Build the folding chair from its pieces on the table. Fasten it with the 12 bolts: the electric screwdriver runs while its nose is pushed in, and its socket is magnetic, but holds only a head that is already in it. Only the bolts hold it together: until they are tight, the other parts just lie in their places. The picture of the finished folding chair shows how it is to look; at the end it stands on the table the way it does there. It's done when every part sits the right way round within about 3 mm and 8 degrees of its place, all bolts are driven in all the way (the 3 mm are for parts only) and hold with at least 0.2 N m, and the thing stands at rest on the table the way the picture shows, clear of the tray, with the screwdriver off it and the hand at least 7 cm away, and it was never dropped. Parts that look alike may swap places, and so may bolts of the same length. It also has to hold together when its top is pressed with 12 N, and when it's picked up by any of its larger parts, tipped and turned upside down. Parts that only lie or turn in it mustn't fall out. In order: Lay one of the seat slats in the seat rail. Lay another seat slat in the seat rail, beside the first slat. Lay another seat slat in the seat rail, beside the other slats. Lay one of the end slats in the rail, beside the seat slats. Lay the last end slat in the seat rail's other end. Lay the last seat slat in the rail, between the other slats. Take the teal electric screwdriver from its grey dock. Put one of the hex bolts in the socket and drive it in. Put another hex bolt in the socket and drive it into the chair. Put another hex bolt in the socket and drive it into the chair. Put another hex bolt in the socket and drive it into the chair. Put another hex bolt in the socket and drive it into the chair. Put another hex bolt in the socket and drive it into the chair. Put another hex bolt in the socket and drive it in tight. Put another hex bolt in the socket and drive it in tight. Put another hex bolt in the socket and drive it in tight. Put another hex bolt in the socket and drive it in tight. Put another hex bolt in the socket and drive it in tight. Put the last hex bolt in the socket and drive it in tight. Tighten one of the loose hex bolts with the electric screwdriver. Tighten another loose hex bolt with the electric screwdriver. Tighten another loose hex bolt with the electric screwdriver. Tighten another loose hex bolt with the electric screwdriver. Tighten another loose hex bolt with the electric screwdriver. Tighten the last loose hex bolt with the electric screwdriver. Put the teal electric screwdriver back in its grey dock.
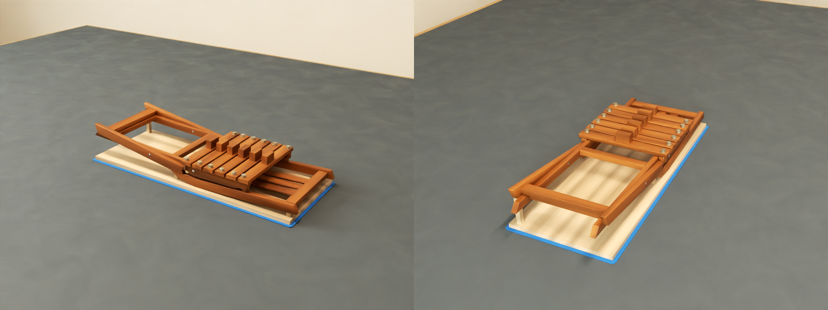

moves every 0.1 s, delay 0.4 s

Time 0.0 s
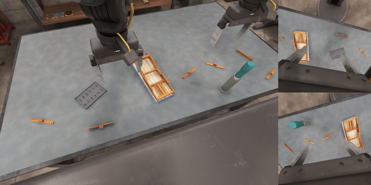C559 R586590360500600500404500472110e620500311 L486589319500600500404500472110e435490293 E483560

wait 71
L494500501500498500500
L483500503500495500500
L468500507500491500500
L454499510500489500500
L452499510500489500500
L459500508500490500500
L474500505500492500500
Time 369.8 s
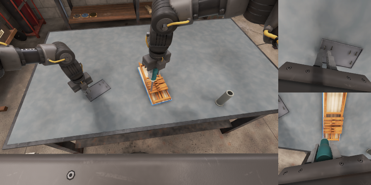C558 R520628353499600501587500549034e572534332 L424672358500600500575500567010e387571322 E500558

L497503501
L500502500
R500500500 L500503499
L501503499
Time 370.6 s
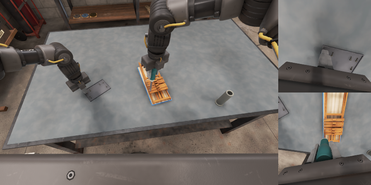C558 R519630355499600502587500549034e571535333 L420674361500600501574499567000e386572322 E500558

R500501500 L508502497
R500501499 L506502497
R500500498 L505502498
R501499498 L502501499
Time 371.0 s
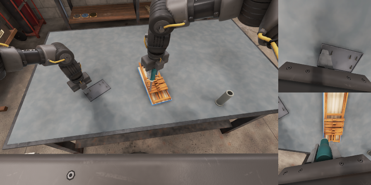C558 R518630355499600502587500549034e570536333 L422674361500600501574499567000e388572322 E500558

L501499499500500500514
L502497498500500500512
L504495496
L506494494
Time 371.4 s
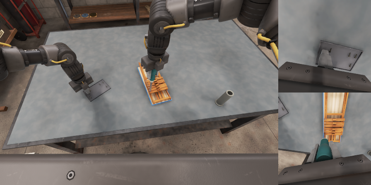C558 R519631355499600502587500549034e571536333 L424674360500600501574500567000e388572322 E500558

L507495492
L505497493
hold
L500500499
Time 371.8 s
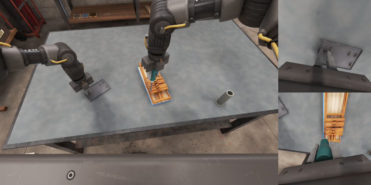C558 R519631354499600501587500549034e571536333 L425673359500600501575500567012e388572322 E500558

hold
hold
hold
hold
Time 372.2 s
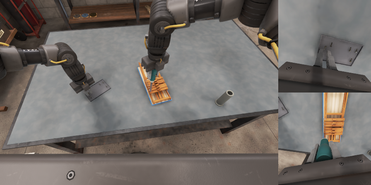C558 R519631355499600501587500549034e571536333 L427672357500600501574500567012e387571322 E500558

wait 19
L500500500500501500500
R500500500 L500503500500506500500
L499508500500512500500
R499501500e496498499 L499510500500512500500
R499501501 L499509500e503502502
R499500500 L500506500
R501499499
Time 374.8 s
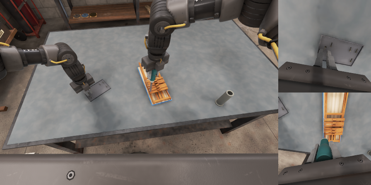C558 R519631355499600502587500549034e571536333 L427673357500600500578500563012e388572322 E500558

L500502500
R502500501
R501500502
R499500502
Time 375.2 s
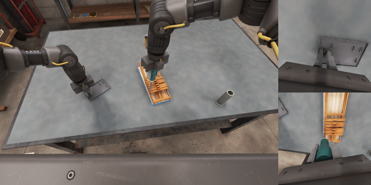C558 R518631355499600501587500549034e570535333 L426675357500600500583500556012e389572323 E500558

R498500499
R499499498
R500500499
R501500501
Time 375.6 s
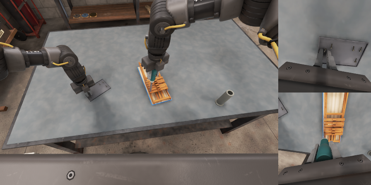C558 R519631355499600501587500549034e570535333 L426675357500600500583500556012e389572323 E500558

R500500501499500500500
R498499500
R498499500
R500499500
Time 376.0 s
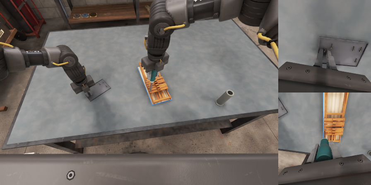C558 R519631355499600502587500549034e570535333 L426675357500600500583500556012e389572323 E500558

hold
hold
hold
hold
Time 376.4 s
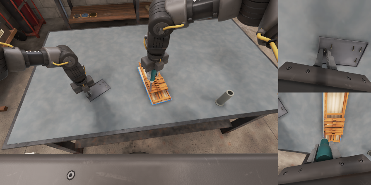C558 R518631355500600501587499549034e570535333 L426675357500600500583500556012e389572323 E500558

hold
hold
hold
hold
hold
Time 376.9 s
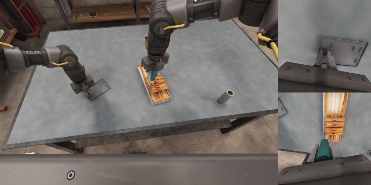C558 R519631355499600501587500549034e570535333 L426675357500600500583500556012e389572323 E500558

hold
hold
hold
hold
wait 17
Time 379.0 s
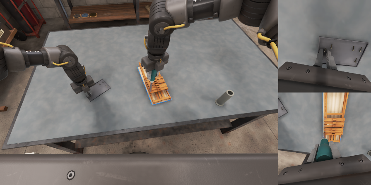C558 R519631355499600501587500549034e570535333 L426675357500600500583500556012e389572323 E500558

hold
hold
hold
hold
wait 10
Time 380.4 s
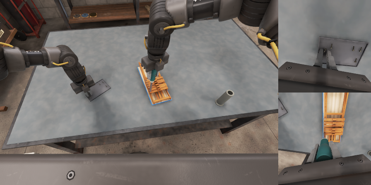C558 R519631355499600501587500549034e570535333 L426675357500600500583500556012e389572323 E500558

hold
hold
hold
hold
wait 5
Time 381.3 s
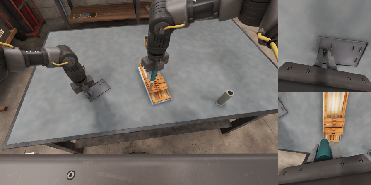C558 R519631355499600501587500549034e570535333 L426675357500600500583500556012e389572323 E500558

hold
hold
hold
hold
hold
hold
R500500500
hold
R500501500
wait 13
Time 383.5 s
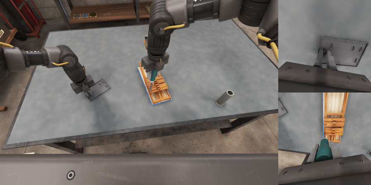C558 R519631355499600502587500549034e570535333 L426675357500600500583500556012e389572323 E500558

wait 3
R500502500 L500501500
R499503500 L500501500500500500488
R499504500
R500504500
R500504500
hold
hold
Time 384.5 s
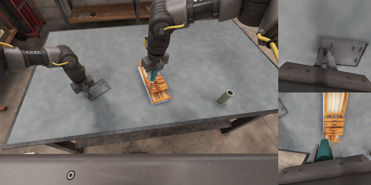C558 R519632355500600501587499549034e570535333 L426675357500600500583500556002e389572323 E500558

hold
R500504500
hold
L500496500
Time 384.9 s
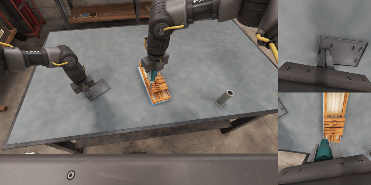C558 R519632355500600502587500549034e570536333 L426675357500600501583500556002e389572323 E500558

L501489500
L510481500504506496500
L523476499510513491500
L536478498516520487500
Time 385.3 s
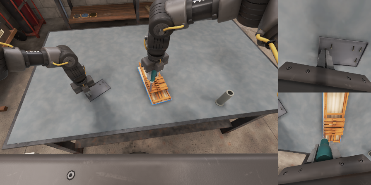C558 R519632355500600501587500549034e570536333 L426675357500600500583500556002e389572323 E500558

L547482496521525486500
R500504500 L555489495524526486500
L560493494526526487500
R500502501500499500500 L562496494528525488500e493527487
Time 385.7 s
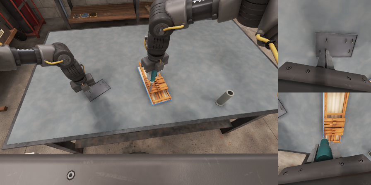C558 R519632355500600501587500549034e570536333 L434667357510599511589486543002e382568320 E500558

R500499501500498500500 L562496494530524489500
R501497501500497500500 L562496496532523491500
R501496500500496500500 L561497498534521493500
R500495500 L560496499535519494500e518553488
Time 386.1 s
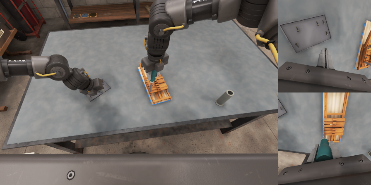C558 R519632355500600501587500549034e570536333 L453664354531590531593465507002e378572315 E500558

R500493500 L558495497536517495500
L554493497537515496500
R500497499 L550494498538512498500
L540493500536509498500
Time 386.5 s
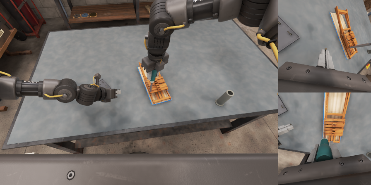C558 R519632355500600501585500553034e570535333 L480662352555564554583462459002e381592310 E500558

L530494499532506499500e532537490
L517493499523503499500
L508492499
L502493500
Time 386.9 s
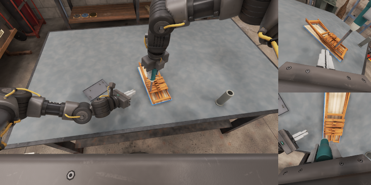C558 R519630355500600501585500553034e570534333 L499660351568532566572486432002e394611305 E500558

L501496500
L501499500
hold
hold
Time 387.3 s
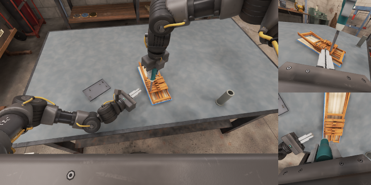C558 R519630355500600501585500553034e570534333 L503656351570518569570499429002e399616304 E500558

hold
hold
hold
hold
hold
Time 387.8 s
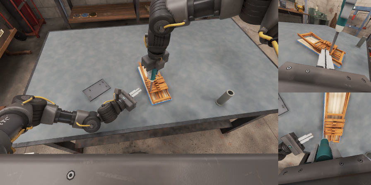C558 R519630355500600501585500553034e570534333 L503656351570518569570499429002e399616304 E500558

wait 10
R500495499
R500486499
R496473499500501500500
R489461498
R479458496500502500500
R471465493500502500500
R467479492500502500500
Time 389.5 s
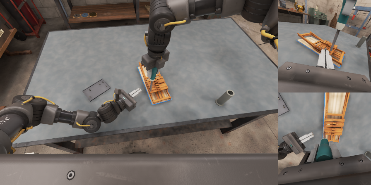C558 R518625355500600501585500553034e570531332 L503656351570518569570499429002e399616304 E500558

R472492492500502500500
R481501494
R491505496
R497506498
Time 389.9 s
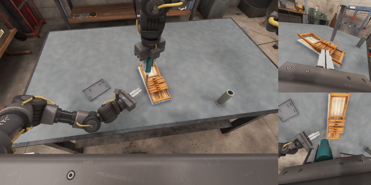C558 R509612353500600501586500550034e563523330 L503656351570518569570499429002e399616304 E500558

hold
R499501499
hold
hold
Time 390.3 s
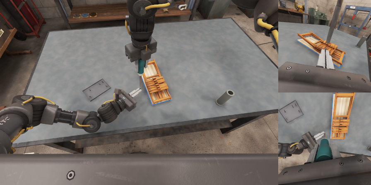C558 R504613351500600501587500549034e558524330 L503656351570518569570499429002e399616304 E500558

hold
hold
hold
hold
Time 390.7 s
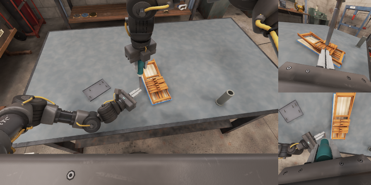C558 R503614351499600501587500549034e558525330 L503656351570518569570499429002e399616304 E500558

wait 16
L500498500
L500496500
L500493500
L500493500
L500493501
L499494501501500500500
L499495500
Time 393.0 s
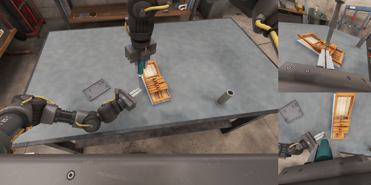C558 R503614351499600501587500549034e558525330 L503655351570518569570499429002e398615304 E500558

L499497498
hold
L501499500
L501499501
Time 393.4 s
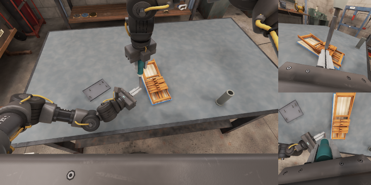C558 R503614351499600501587500549034e558525330 L503652352570517569570500429002e397614305 E500558

L499499499
hold
L501499499
R501500500 L503499501
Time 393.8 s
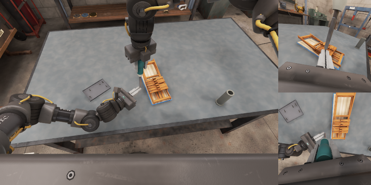C558 R503614351500600501587500549034e558525330 L503652351570517569570500429002e397614305 E500558

L500499500
L497499499
L498498499
L501498500
